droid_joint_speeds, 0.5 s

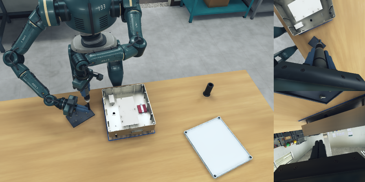R joints 35 47 -73 85 -12 30 -123, 466 -87 879, 34 92 -20, -94 35 0, 1. L joints 83 -1 -78 72 80 -99 126, 470 -76 1050, 0 -1 -100, 82 -58 0, 30. Torso joints 469. Base. Camera 1213 -8 1978, -60 16 -79, 20 98 4

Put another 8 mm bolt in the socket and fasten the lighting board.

[0.00, -0.01, 0.00, -0.01, 0.00, 0.00, 0.00, 0.86, 0.00, 0.00, 0.00, 0.00, 0.00, 0.00, 0.00, 1.00, 0.000, 0.000, 0.000, 0.000]
